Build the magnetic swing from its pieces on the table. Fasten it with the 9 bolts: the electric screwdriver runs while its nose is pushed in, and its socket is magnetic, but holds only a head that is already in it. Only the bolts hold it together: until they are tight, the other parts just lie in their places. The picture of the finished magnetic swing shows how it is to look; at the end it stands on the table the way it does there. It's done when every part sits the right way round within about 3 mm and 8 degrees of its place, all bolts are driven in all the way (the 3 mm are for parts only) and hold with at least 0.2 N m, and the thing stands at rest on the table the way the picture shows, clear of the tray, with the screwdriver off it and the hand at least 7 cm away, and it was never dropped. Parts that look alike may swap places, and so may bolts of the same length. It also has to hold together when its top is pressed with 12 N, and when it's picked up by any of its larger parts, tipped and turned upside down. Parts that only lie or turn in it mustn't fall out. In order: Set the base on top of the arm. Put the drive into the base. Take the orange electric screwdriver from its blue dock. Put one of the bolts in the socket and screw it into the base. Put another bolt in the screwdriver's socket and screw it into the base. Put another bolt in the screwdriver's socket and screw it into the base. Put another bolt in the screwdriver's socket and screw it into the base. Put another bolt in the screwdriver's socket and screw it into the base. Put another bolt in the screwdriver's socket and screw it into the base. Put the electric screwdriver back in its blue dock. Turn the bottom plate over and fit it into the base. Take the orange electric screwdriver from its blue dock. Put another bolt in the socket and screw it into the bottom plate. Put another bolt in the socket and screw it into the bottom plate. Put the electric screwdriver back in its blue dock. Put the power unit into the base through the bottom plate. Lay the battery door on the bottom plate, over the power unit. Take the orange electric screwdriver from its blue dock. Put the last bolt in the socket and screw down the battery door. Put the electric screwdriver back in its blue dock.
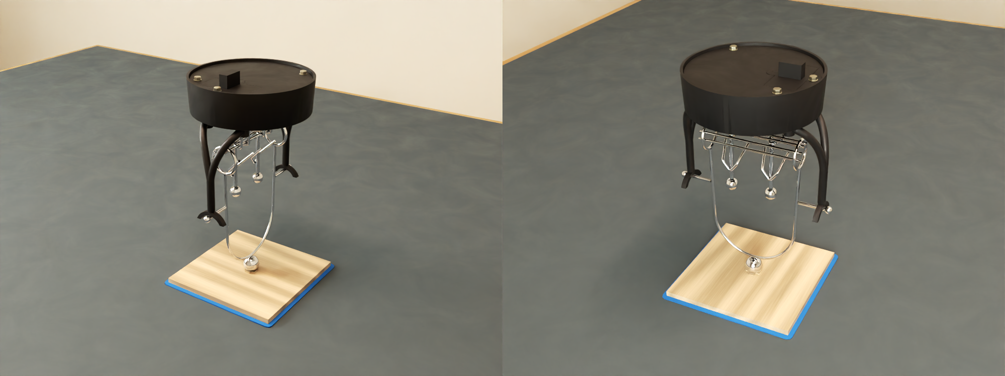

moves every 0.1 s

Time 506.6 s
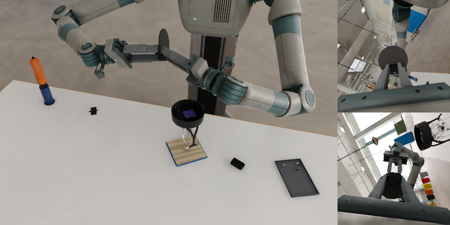C543 R494631460595482475528585545048e390643553 L495630461424491565528585545027e616673449

R501499501500500500520
hold
hold
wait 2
R497500502
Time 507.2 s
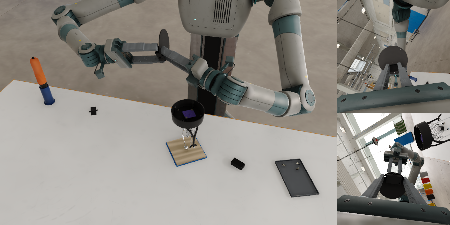C543 R494631460595482475528585545068e390643553 L495630461425491565528585545028e616673449

R490502504
R476505507501500501500
R463507511502500503500 L501499500
R452509514505501510500 L503501497499500497500
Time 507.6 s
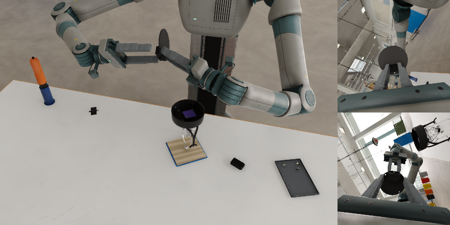C543 R487632462595483474527585546068e388640558 L495630461424491565528585545028e616673449

R447511518509501518504 L505504493498501492500
R445513519513501526500 L510510486496502483500
R444515520517502532500 L515516478494503474500
R442517520519505535500 L520521470493503466500
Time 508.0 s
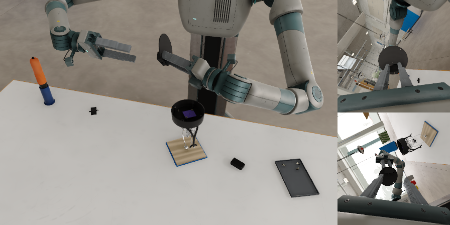C543 R467637468595513473505582557072e384621570 L498633456426507567544580541028e619663443

R440517521519507537500 L524524464492502461500
R438516522518508537500 L525525462491501458500
R436514521517509537500 L526524460490500457500
R435513521516511537500 L527523459489499457500
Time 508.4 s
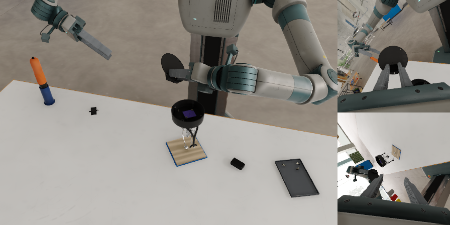C543 R444643476576559473479562575072e384608579 L506642443441547565578553532028e619639431

R434513521516512537500 L528523458488497458500
R434512522514513538500 L529527458487496460500e474442486
R434511523513514538505e500497498 L528531460487495462500
R433508523511514538500 L522533469489496470500
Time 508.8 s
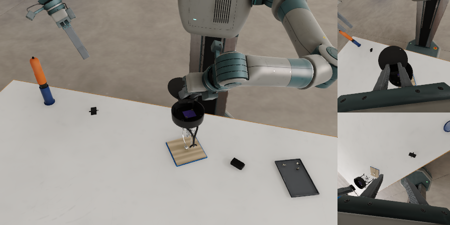C543 R420648484538590478470535589077e384606581 L516652428470578555594514531028e611618426

R432506523510514538500 L515531481492497481500
R432505522508515539500 L509527492495499490500
R433505522507515539500 L505520498
R434506522505515539500 L502513500
